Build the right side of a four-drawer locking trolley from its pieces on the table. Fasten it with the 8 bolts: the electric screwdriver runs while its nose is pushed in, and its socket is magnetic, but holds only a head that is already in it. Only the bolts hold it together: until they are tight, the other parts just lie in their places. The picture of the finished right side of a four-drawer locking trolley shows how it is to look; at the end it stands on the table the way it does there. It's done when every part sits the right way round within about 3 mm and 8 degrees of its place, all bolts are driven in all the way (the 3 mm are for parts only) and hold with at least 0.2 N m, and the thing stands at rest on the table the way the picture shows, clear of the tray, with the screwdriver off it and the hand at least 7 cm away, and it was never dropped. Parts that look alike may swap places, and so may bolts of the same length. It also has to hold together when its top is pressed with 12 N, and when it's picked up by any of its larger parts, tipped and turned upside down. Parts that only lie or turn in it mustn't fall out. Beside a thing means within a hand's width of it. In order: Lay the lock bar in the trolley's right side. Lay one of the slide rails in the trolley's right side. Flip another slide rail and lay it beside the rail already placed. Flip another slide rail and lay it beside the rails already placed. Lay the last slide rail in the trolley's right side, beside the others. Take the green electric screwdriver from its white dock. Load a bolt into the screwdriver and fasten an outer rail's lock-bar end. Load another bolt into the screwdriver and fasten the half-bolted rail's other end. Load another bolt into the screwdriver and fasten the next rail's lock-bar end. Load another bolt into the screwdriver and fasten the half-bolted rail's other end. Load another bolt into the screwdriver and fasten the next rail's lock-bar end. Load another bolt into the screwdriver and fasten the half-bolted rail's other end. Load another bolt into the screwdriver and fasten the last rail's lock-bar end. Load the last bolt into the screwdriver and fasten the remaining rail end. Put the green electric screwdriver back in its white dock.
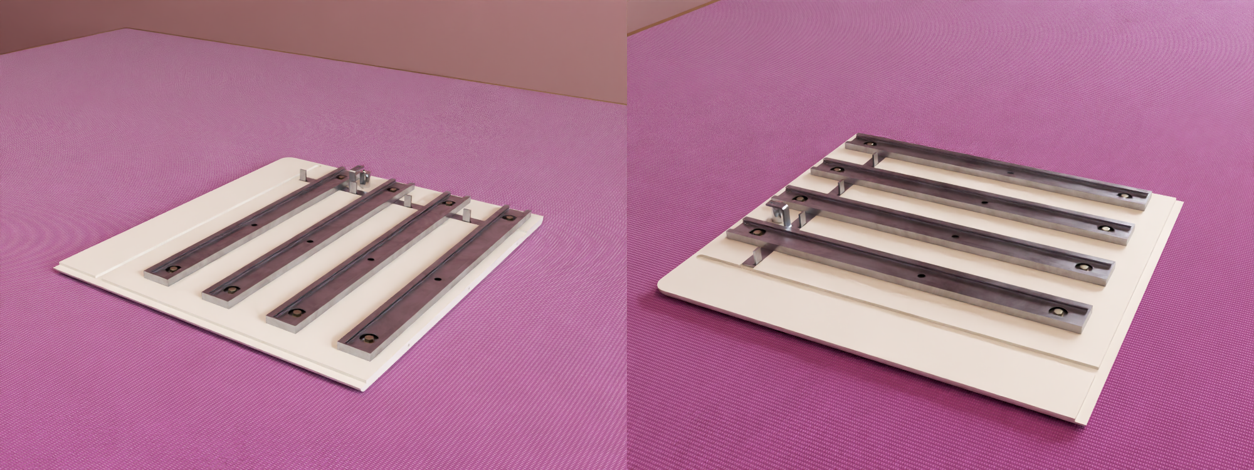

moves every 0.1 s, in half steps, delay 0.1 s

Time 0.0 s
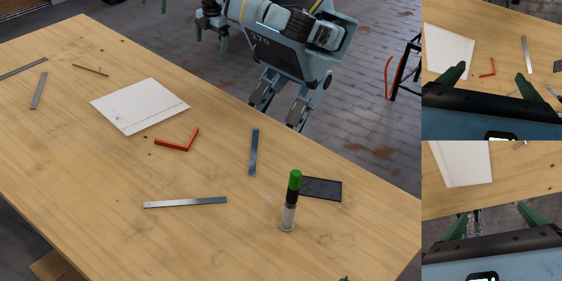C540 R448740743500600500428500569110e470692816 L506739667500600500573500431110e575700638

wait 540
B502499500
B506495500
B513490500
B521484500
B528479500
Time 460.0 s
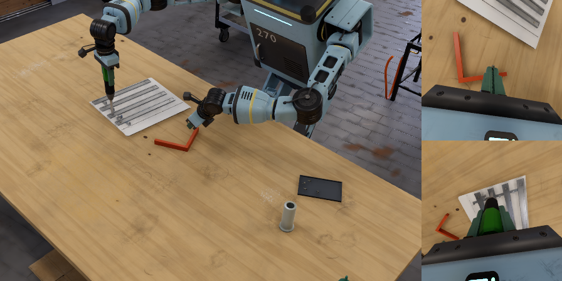C540 R411781668500600500440500580033e451722734 L483807640461581543565492575001e580752601

L428502537496532512500
L447504526497522510500
L465504515498516508500
L479504509500510504500
L489502503499504502500
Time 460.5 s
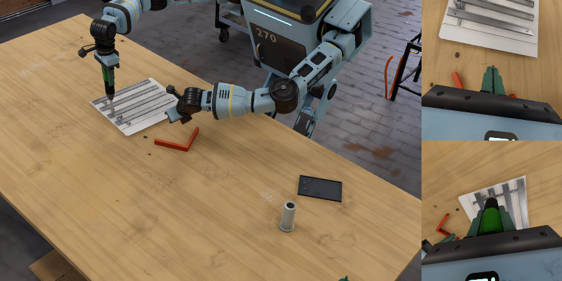C540 R411781668500600500441500581033e451722734 L470807647463579550580499560001e566753614

hold
L498500499
hold
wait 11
R497504501
R497498501
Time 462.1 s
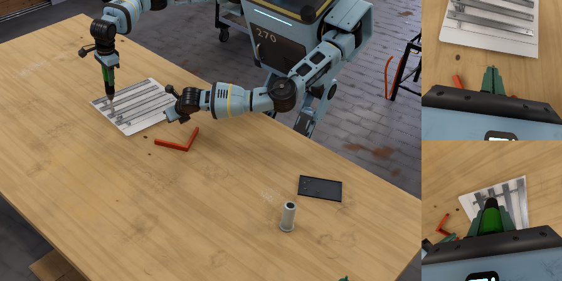C540 R411781668500600500441500581033e451722734 L470807647463579549580500560001e566752614

R498494499
R498494499 L500500500
R500492500
R500486500
R498480499
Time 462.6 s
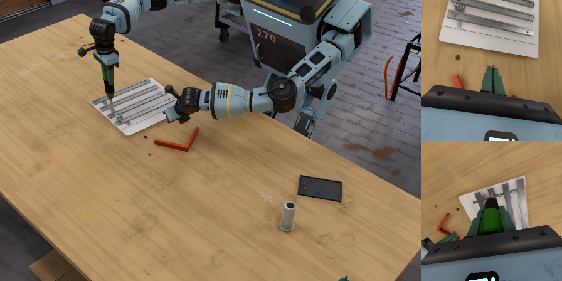C540 R411779668501600500441500581033e451721734 L470807647463579550580500560001e566752614

R500472500
R503460499
R506448501496498498500
R520454506487490495500e495480538
R534472513479482493500
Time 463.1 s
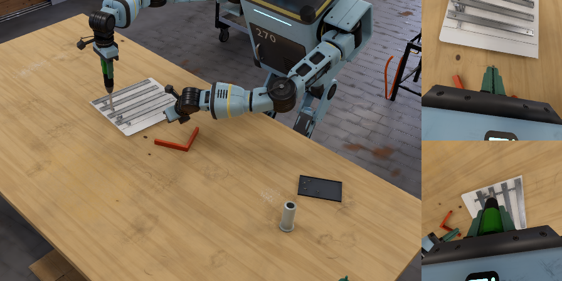C540 R412770668501600498440502580033e450717738 L470807647463579550580500560001e566752614

R542488515471478491500
R548500516467474489500
R548498516465474488500
R550496517464474487500
R550498520464472487500
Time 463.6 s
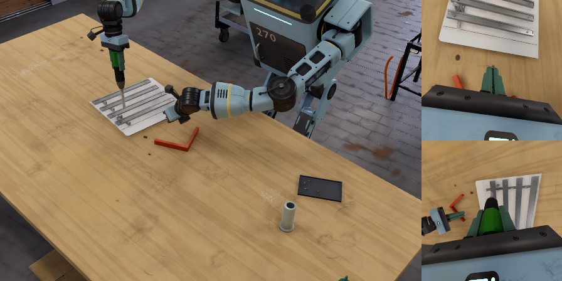C540 R423768672513595471426528561033e450721760 L470807647463579550580500560001e566752615

R551500523465472488500
R550500525464474490500
R549498524465474488500
R548500521465472488500
R545502517467474489500
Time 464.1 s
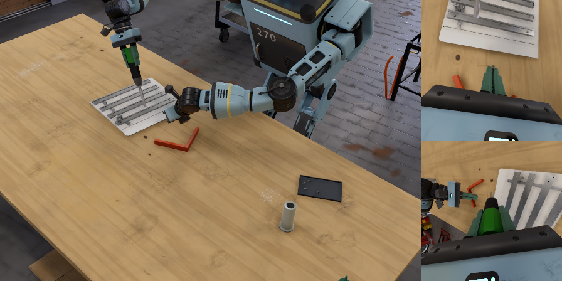C540 R436768678532579448419551528033e454726777 L470807647463579550580500560001e566752615

R539504512471480491500
R529508504479486493500
R524514490490492497500
R518516480
R512512482e495500488
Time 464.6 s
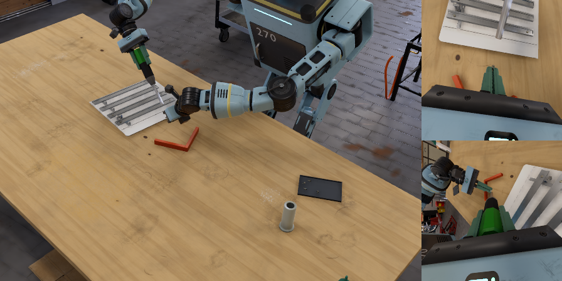C540 R445770679544567440419559506033e455729780 L470807647463579549580500560001e566752615

R506506492499500497500
hold
R500498500
hold
hold
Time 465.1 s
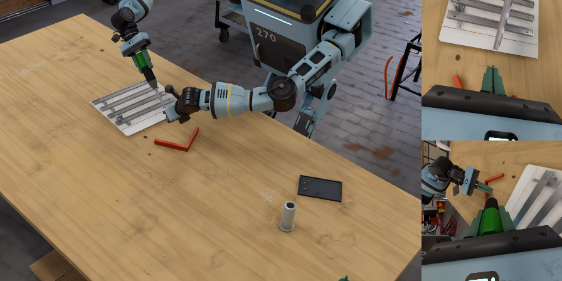C540 R446772677545566440420560506033e455729779 L470807647463579549580500560001e566752615

hold
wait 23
R503500499
R504508497496500498500
R507518495
R508524493495498497500
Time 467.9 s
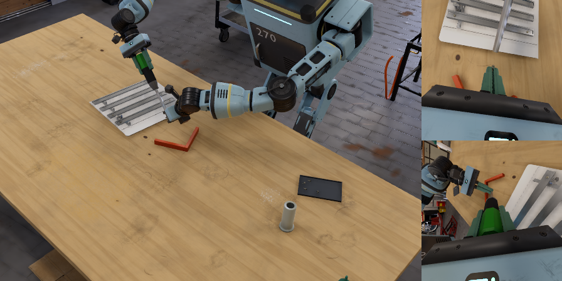C540 R447774676545565439420560506033e455730779 L470807647463579550580500560001e566752615

R508524493495498497500
R508522493496500495500
R508514493
R506508494 L500498500
R503504495498500499500
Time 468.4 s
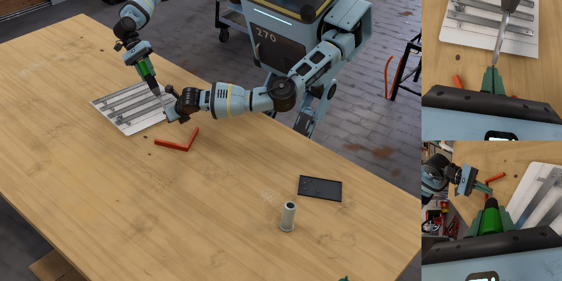C540 R449780674547563438422562504033e455732778 L470807647463579549580500560001e566752615

R503502495
R505502496
R505500496
R506500497
R506498497
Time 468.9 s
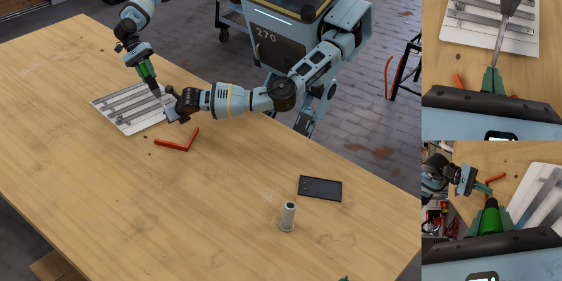C540 R450780673547562438422562503033e455733777 L470807647464579549580500560001e566752614

R505496496500502500500
R506492494505504498500
R507490490512508499500
R510486485519512499500
R514482482524518497500
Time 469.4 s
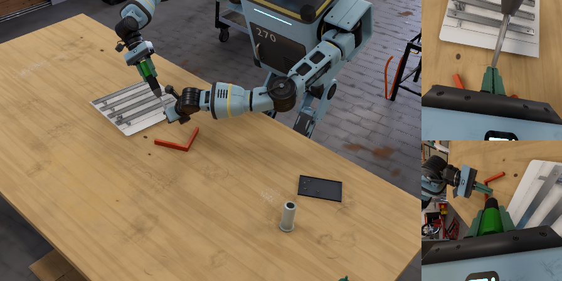C540 R451778672544568441422562513033e454731776 L470808646464579549580500560001e566752614

R517480482529520497500
R516482483527520496500
R509490491522524489500e492484485
R504498497517528482500
R502502501514530478500
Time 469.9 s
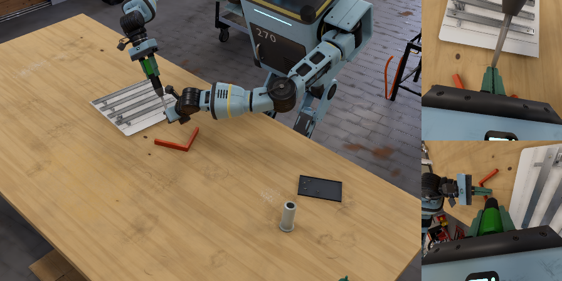C540 R453774669538577449434561543033e452727771 L470808647464579549580499560001e566753614

R503500499513530480500
R503502499513530480500
R503500499516530479500
R501500498516530479500
R501500498515530481500
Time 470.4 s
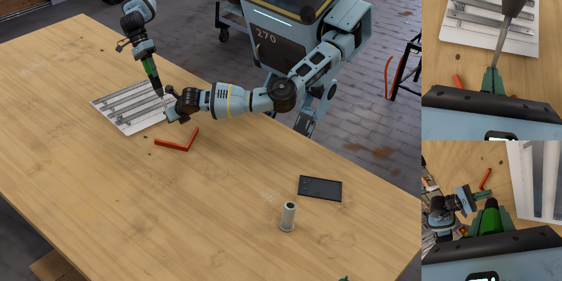C540 R454774669538577449461564567033e452727771 L470807647464579549580500560001e566753614

R502500501515530481500
R502500501515530481500
R500500500513530480500
R501500498515528481500
R501500498515528481500e498490495
